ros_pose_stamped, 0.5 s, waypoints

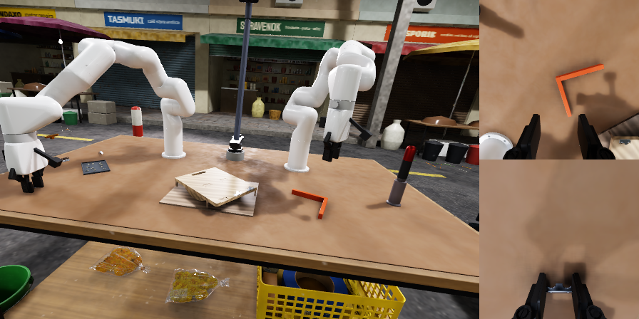R 567 -618 26, 0 0 -100, 99 13 0, 32. L 401 382 190, 0 0 -100, 79 -61 0, 46. Camera 1171 141 391, -94 -9 -32, -12 99 7
right_pose: {position: {x: 0.5673, y: -0.6180, z: 0.0256}, orientation: {x: -0.660, y: -0.751, z: 0.000, w: 0.000}}
right_gripper: {position: 0.0315}
left_pose: {position: {x: 0.4005, y: 0.3821, z: 0.1897}, orientation: {x: -0.898, y: -0.440, z: 0.000, w: 0.001}}
left_gripper: {position: 0.0464}

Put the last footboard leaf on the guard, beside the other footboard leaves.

right_pose: {position: {x: 0.5606, y: -0.5938, z: 0.0529}, orientation: {x: -0.651, y: -0.758, z: -0.011, w: 0.034}}
right_gripper: {position: 0.0204}
